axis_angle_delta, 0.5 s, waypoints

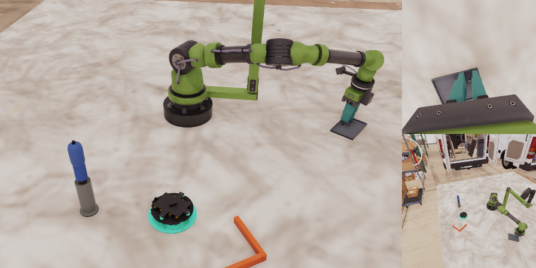R -23 541 20, -8 -11 -99, -79 62 0, 18. Camera 1184 208 787, -80 -11 -59, -13 99 0

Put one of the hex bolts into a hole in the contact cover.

position: 0.0 0.0 -0.2; rotation: -0.01 0.01 1.00 0.5; gripper: 0.0
